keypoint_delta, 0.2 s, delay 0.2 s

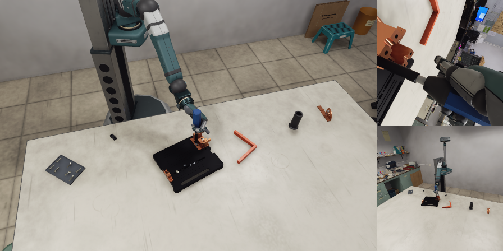R 31 904 701, -18 43 -88, 98 0 -19, 0, tips 66 96 79, 21 35 83, 5 31 73. Base. Camera 1047, 0 76 65, 100 0 0

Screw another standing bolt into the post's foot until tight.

R500501501501502500501502501t498500501i501500490m501504490 B500500500
